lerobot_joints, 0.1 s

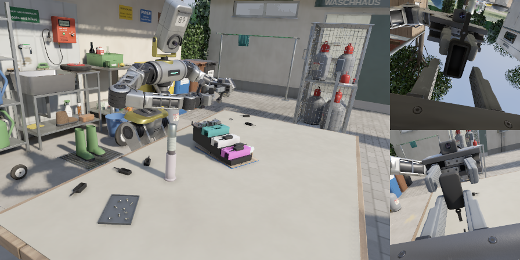R joints 66 66 -76 115 -8 41 -97, 386 -78 268, 1 100 1, 100 -1 2, 25. L joints 57 38 -60 115 -54 29 127, 388 -60 297, 0 -100 0, 100 0 0, 45. Torso joints 350. Base. Camera 960 -1260 526, -46 83 -32, 86 50 7
{"right_j1.pos": 65.6, "right_j2.pos": 66.0, "right_j3.pos": -76.3, "right_j4.pos": 115.1, "right_j5.pos": -7.8, "right_j6.pos": 41.0, "right_j7.pos": -97.2, "right_grip.pos": 23, "left_j1.pos": 57.1, "left_j2.pos": 38.5, "left_j3.pos": -59.9, "left_j4.pos": 114.7, "left_j5.pos": -54.2, "left_j6.pos": 28.9, "left_j7.pos": 127.5, "left_grip.pos": 41, "t1.pos": 349.8, "forward.pos": 0.0, "left.pos": 0.0, "turn_left.pos": 0.0}

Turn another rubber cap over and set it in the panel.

{"right_j1.pos": 65.5, "right_j2.pos": 66.1, "right_j3.pos": -76.3, "right_j4.pos": 115.1, "right_j5.pos": -7.7, "right_j6.pos": 41.1, "right_j7.pos": -97.2, "right_grip.pos": 13, "left_j1.pos": 57.0, "left_j2.pos": 38.9, "left_j3.pos": -59.7, "left_j4.pos": 115.0, "left_j5.pos": -54.0, "left_j6.pos": 29.1, "left_j7.pos": 127.4, "left_grip.pos": 41, "t1.pos": 349.8, "forward.pos": -0.1, "left.pos": 0.0, "turn_left.pos": 0.0}
